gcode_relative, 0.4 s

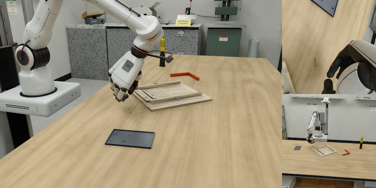R 528 -17 819, -26 55 -79, -43 -80 -42, 0, tips 25 53 155, 26 80 157, 9 62 105, -14 57 94, -30 56 85. Base. Camera 858 -901 1167, -28 90 -34, 96 29 -1

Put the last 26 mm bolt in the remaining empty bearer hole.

G91 G1 X-1.8 Y3.2 Z-4.9 A-12.0 B0.1 C-10.7 S0.3
